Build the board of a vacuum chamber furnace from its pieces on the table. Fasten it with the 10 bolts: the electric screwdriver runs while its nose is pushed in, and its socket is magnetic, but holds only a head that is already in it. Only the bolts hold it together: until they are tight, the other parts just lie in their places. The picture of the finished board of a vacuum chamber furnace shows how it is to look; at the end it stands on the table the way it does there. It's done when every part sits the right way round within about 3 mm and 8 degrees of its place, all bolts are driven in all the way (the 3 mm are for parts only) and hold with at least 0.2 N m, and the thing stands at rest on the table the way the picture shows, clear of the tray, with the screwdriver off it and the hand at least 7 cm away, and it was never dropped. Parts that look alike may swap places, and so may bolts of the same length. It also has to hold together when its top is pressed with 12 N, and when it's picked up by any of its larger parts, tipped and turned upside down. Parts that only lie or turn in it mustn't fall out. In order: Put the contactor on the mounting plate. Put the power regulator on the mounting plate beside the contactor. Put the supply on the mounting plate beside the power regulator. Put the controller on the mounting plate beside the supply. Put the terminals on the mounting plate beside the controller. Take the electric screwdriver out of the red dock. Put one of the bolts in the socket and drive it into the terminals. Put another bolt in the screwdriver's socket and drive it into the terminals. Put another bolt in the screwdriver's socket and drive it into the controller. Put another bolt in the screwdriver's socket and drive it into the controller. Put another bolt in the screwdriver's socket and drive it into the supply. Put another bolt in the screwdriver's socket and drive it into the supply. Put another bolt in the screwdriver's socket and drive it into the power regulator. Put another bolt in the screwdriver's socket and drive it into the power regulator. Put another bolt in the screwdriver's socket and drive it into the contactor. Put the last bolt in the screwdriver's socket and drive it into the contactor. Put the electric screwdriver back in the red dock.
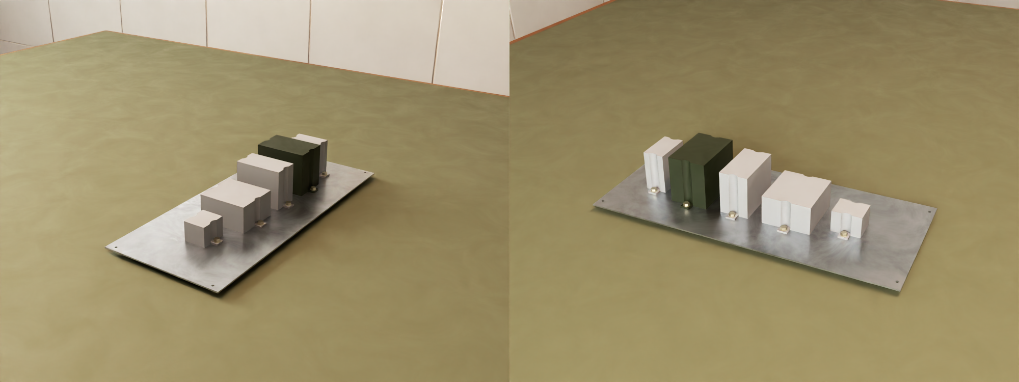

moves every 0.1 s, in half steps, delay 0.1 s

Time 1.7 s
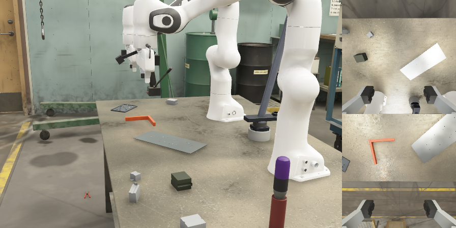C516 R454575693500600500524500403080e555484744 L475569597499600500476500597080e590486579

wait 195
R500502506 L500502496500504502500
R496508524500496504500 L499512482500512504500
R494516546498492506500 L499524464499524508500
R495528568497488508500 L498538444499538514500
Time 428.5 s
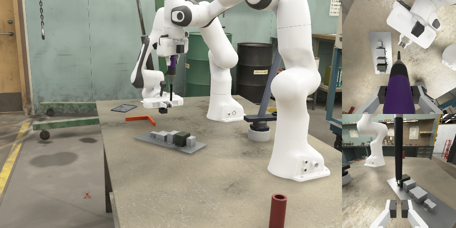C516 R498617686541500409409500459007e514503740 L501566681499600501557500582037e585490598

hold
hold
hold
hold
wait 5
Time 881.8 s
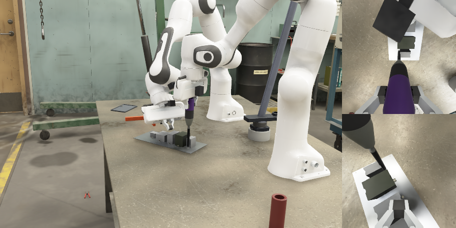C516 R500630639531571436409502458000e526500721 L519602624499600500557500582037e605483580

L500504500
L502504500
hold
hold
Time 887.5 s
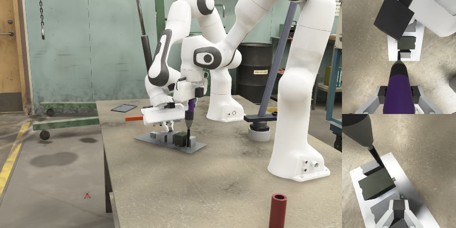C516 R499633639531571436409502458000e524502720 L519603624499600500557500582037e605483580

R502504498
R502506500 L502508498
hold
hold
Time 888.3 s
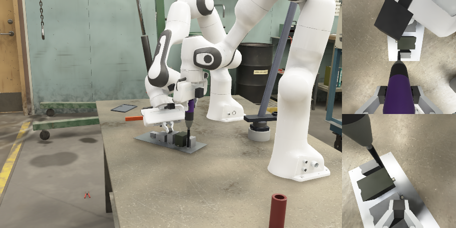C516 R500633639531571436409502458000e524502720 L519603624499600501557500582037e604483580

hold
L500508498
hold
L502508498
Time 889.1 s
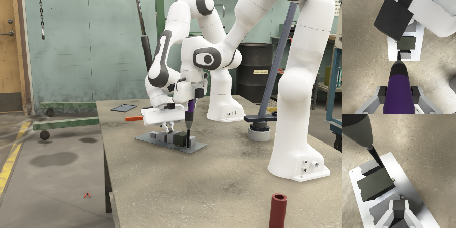C516 R500633639531571436409502458000e524502720 L519604624499600500557500582037e604483580

hold
L502508498
hold
hold
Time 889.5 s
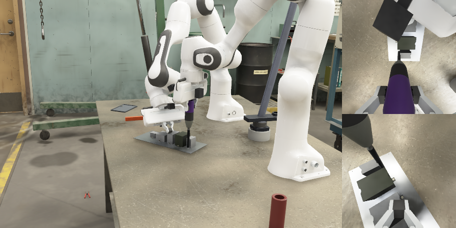C516 R500633639531571436409502458000e524502720 L519604624499600500557500582037e604483580

hold
hold
hold
hold
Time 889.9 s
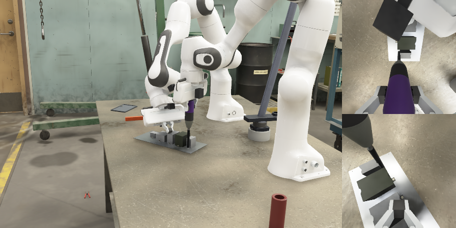C516 R500633639531571436409502458000e524502720 L519604624499600501557500582037e604483580

hold
hold
hold
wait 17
L502502500
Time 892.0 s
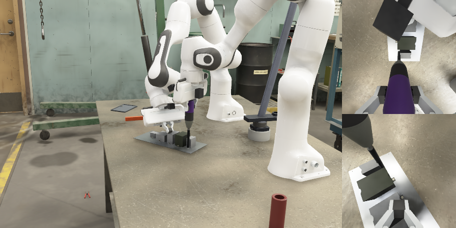C516 R500633639531571436409502458000e524502720 L519604624499600501557500582037e604483580

L502492500
L502484498
L500478498
L498472500
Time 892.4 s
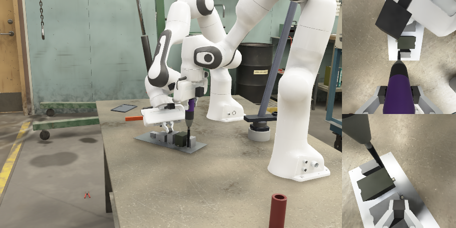C516 R500633639531571436409502458000e524502720 L519600624499600500557500582037e606483579

L498470500
R500500500 L498464498
R502494502 L498456498
R497488508500498500500 L498458500
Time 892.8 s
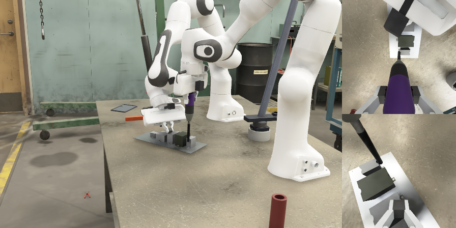C516 R500633639531571436409502458000e524502720 L519592624499600500557500582037e611483577

R493488517 L498462500
R481492537504494502500 L498474498
R471492558508488505500
R462494577510484505500
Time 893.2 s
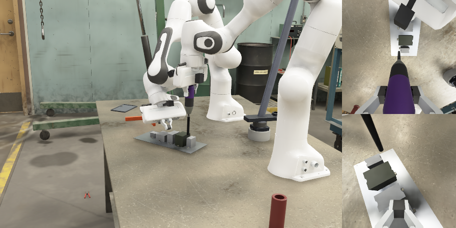C516 R496631647533573440411502453000e526499723 L519588623499600500557500582037e614483576

R459498589511480507500
R456502595511478509500
R452502597511478509500
R452504597513478509500
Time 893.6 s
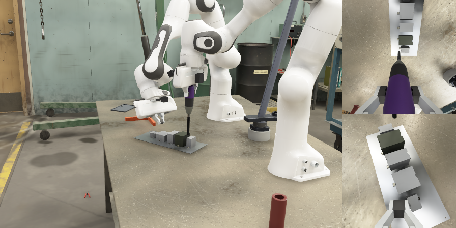C516 R487631667537579452420501440000e527496729 L519589623499600500557500582037e614483576

R452506597513478509500
R452508597511476509500
R452508599511476511500
R452506599511478511500
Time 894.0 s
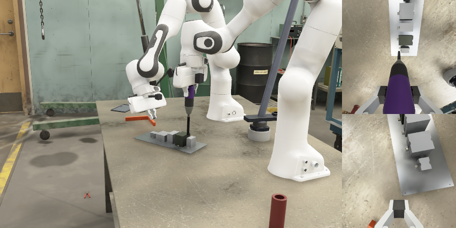C516 R477632688538586465432501427000e525496734 L519589623499600500557500582037e614483576

R450502596511478511500
R448502598511478513500
R452506597509478513500
R452508599509478513500
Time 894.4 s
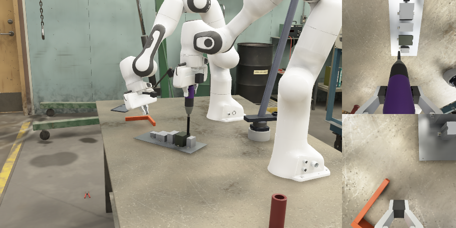C516 R465633712535591479446501416000e523496738 L519589623499600500557500582037e614483576

R450506596509478513500
R450506596509478515500
R452508595507478515500
R453508593507478515500
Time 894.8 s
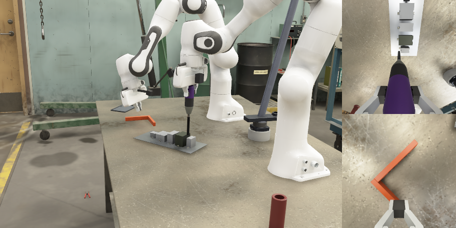C516 R455635733528595489462501408000e520498742 L519589623499600500557500582037e614483576

R450506594507478515500
R452502597505478514500
R452502597505478514514
R450502596505478516512
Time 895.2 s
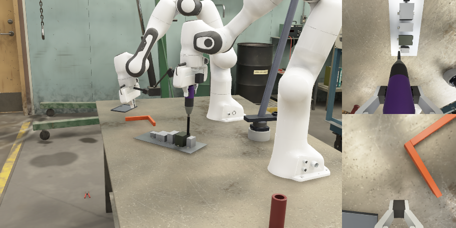C516 R446635752521598496476501403000e517500747 L519589623499600500557500582037e614483576

R450504598505478516500
R452502601503478516500
R454504599503478514500
R454504599503478516500
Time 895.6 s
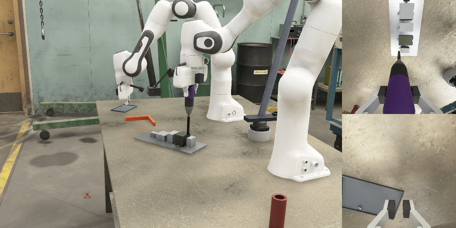C516 R434636776509600501495502400012e512504754 L519589623499600500557500582037e614483576

R452508597501478516500
R457512587501482514500
R465516567499486512500
R476516544499490510500
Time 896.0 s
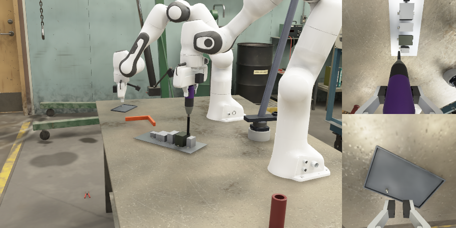C516 R427638792500600502508502400012e508509762 L519589623499600500557500582037e614483576

R486518525
R493514508500498504500
hold
hold
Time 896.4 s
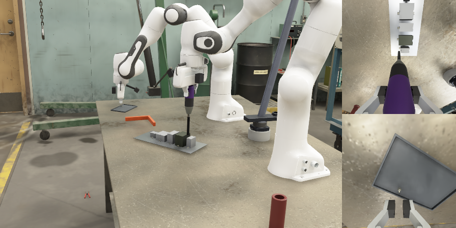C516 R425641796497600501510501401012e506512765 L519589624499600500557500582037e614483576

hold
hold
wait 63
R500502500 L500496506
R506508500500498500500 L494488520
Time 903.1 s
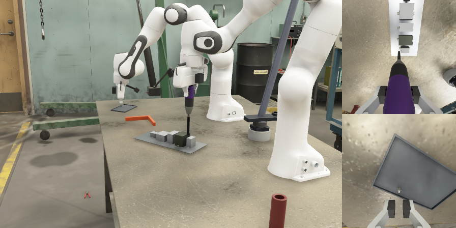C516 R425641795497600501510502401012e506512765 L519588624499600500557500582037e614483576

R512514501500496500500 L487480537
R516518501500496500500 L479472557
R514516501500496500500 L474466572
R510514503 L471464582
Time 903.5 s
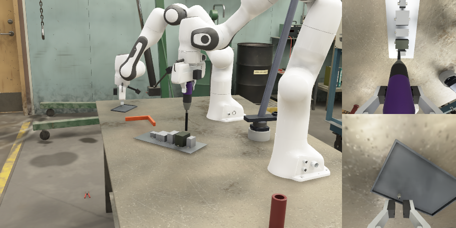C516 R427644795497600501513502401012e506512766 L516584633499600500557500582037e609483579

R504512502 L471462586
R500510500 L473462586
R500506500 L473460586
R500504500 L473462584
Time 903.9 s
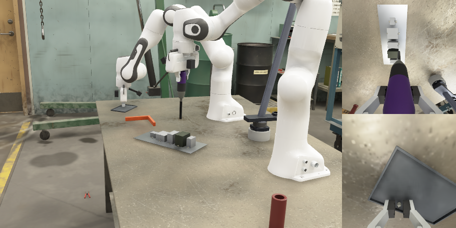C516 R428646796497600501513502401012e505513766 L509575654499600500557500582037e599484585

L473462584
R500504500 L473462584
R500502500500500498495 L474464580
R500502500 L474472570
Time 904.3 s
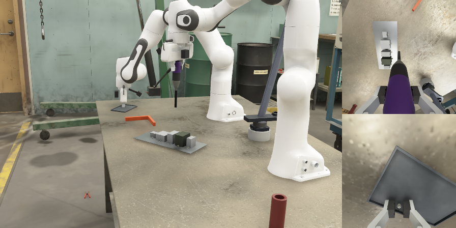C516 R428647796498600501513501401012e505514766 L503567672499600500557501582037e589488592

R500500498 L479484559
R504500498 L487494537
R508500495 L493500517
R512500495 L498500506
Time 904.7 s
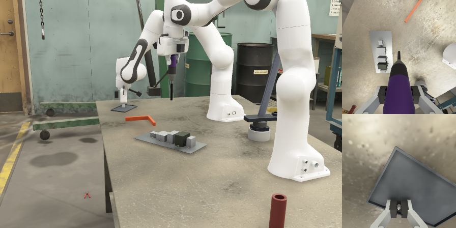C516 R429647795498600501513501401007e505514766 L500565681499600500557500582037e583490597

R513500493
R512500495 L500498500
R512500495
hold
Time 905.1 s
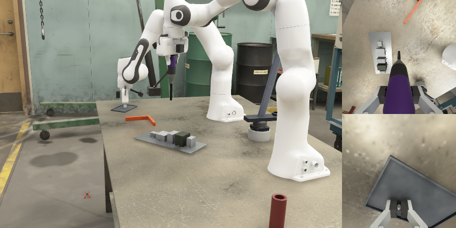C516 R432647794498600501513502401007e506512766 L500566681499600500557500582037e583491597

R502500498500500500505
hold
hold
hold
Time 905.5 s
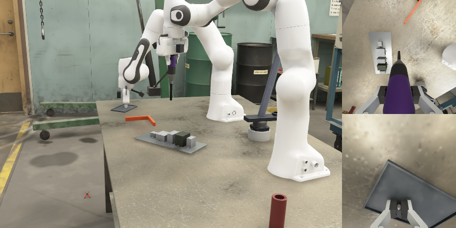C516 R432647794498600501513502401012e506512765 L500566681499600500557500582037e583491597

R498500500
R494500500
R490502499
R486502497
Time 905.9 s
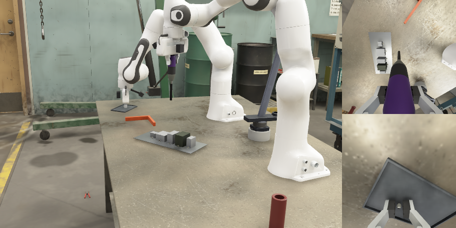C516 R431647794498600501513502401012e505513765 L500566681499600500557500582037e583491597

R484500497
R482500497
R488502499
R490500499
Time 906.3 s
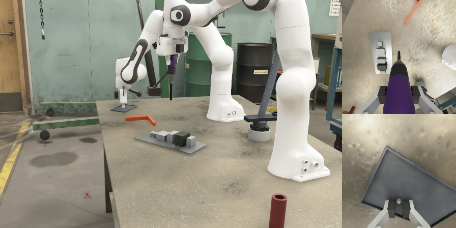C516 R428647793498600501513502401012e504514765 L500566681499600500557500582037e583491597

R494502500
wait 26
R500500500500500500494
hold
hold
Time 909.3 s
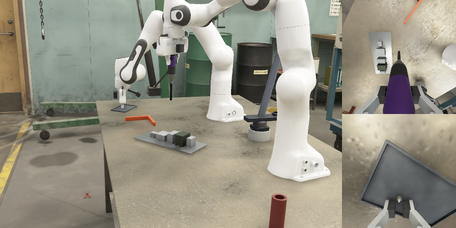C516 R427647793498600501513501401012e504514765 L500566681499600500557500582037e583491597

hold
hold
hold
hold
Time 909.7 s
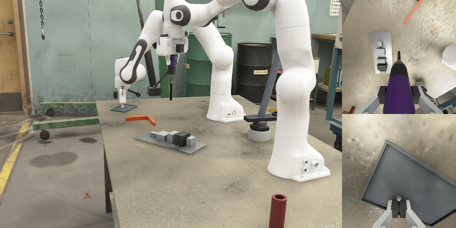C516 R427647793498600501513502401002e504514765 L500566681499600500557500582037e583491597

hold
hold
hold
hold
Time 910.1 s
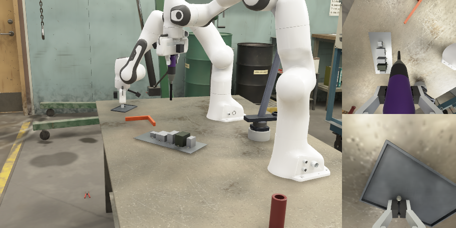C516 R427647793498600501513501401003e504514765 L500566681499600500557500582037e583491597

hold
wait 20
R500492498
R502484496
R507472485500506494500
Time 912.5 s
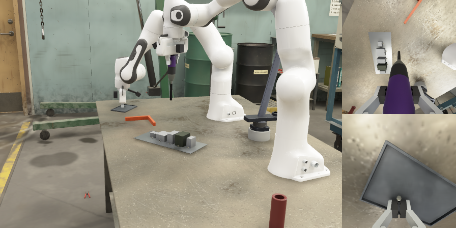C516 R428645793498600501513501401003e505513765 L500566681499600500557500582037e583491597

R519470467501512486500
R530468444502518478500
R548474428500524470500
R555476414499528464500
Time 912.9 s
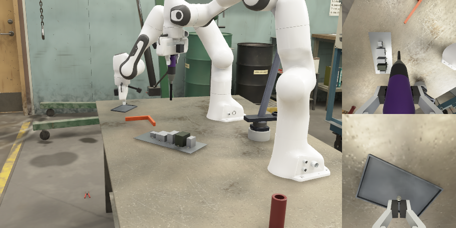C516 R434640782513599501500501400003e509507757 L500566681499600500557500582037e583491597

R557480408497530460500
R558478406495532459500
R560478406493532459500
R559476408489530461500
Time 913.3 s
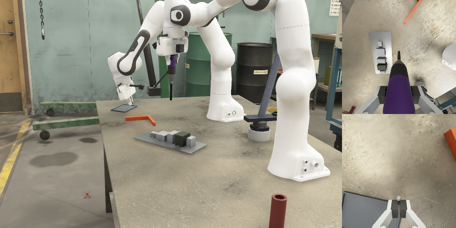C516 R448634760542590490474501403003e511505751 L500566681499600500557500582037e583491597

R561480409487530461500
R561480409485530461500
R559480408481532462500
R557478408479532464500
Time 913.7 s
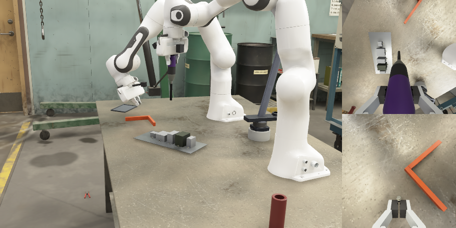C516 R460630742558576472455501411003e512504749 L500566681499600500557500582037e583491597

R558480406477532464500
R560480406477532466500
R563480409474532468500
R561476409472532470500
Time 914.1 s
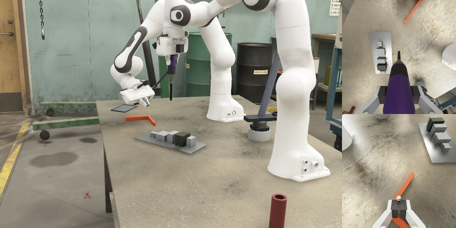C516 R474625720564551443433501425003e513503749 L500566681499600500557500582037e583491597

R557478408470532472500
R557478408468532473500
R559480408468532475500
R561478413466532477500
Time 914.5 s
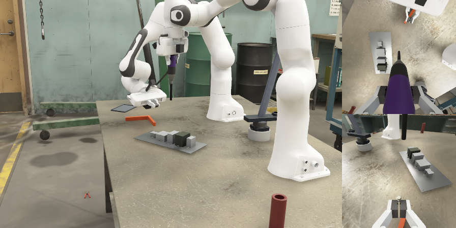C516 R485621702557528423420500440003e514502749 L500566681499600500557500582037e583491597

R559478414466530479500
R552482424471526482500
R545488433477522486500
R534492453487514493500
